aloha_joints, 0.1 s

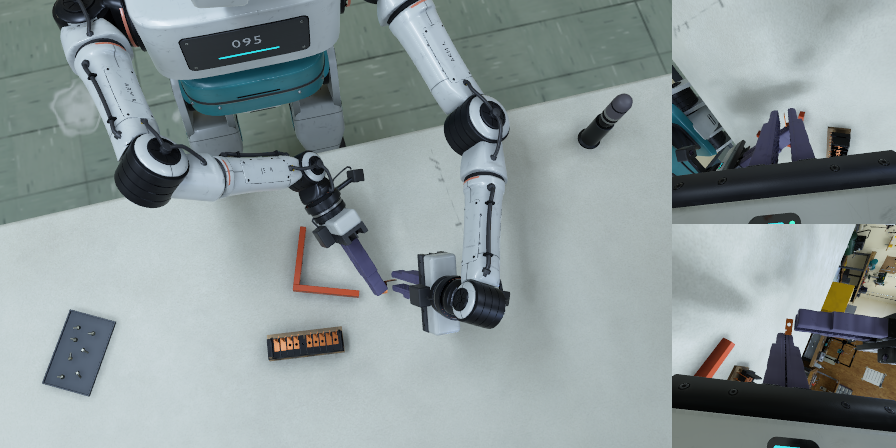R joints 102 -11 -130 100 21 -64 -147, 527 141 96, 81 36 -46, 39 26 88, 0. L joints 77 21 -63 46 90 -112 112, 528 182 111, -38 -27 -88, 92 -12 -36, 14. Torso joints 304. Base. Camera 727 7 1278, -27 7 -96, 22 97 1
[1.347, 0.375, -1.106, 0.805, 1.578, -1.949, 1.961, 0.11, 1.784, -0.183, -2.273, 1.744, 0.374, -1.120, -2.573, 0.00, 0.304, 0.000, 0.000, 0.000]

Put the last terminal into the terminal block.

[1.389, 0.367, -1.105, 0.748, 1.574, -1.986, 1.946, 0.42, 1.783, -0.184, -2.274, 1.743, 0.373, -1.120, -2.572, 0.00, 0.304, 0.000, 0.000, 0.000]
